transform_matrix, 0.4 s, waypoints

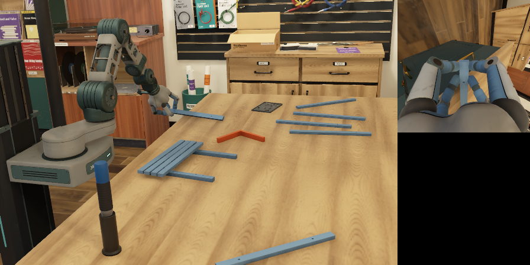R 194 668 784, 15 64 -75, 81 36 47, 30, tips 0 -24 156, 25 0 157, 0 25 157, -24 0 157. Base. Camera 1007 -1332 1400, -30 90 -32, 95 30 -5
matrix: -0.570 0.808 0.147 0.194 0.676 0.361 0.642 0.668 0.466 0.465 -0.752 0.784; gripper: 0.030; thumb: 0.000 -0.024 0.156; index: 0.025 0.000 0.157; middle: 0.000 0.025 0.157; ring: -0.024 0.000 0.157
base: 0.000 0.000 0.000

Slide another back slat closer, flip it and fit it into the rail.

matrix: -0.642 0.735 0.220 0.196 0.382 0.058 0.922 0.666 0.665 0.676 -0.318 0.783; gripper: 0.015; thumb: 0.000 -0.016 0.153; index: 0.009 0.000 0.149; middle: 0.000 0.010 0.150; ring: -0.007 0.000 0.149
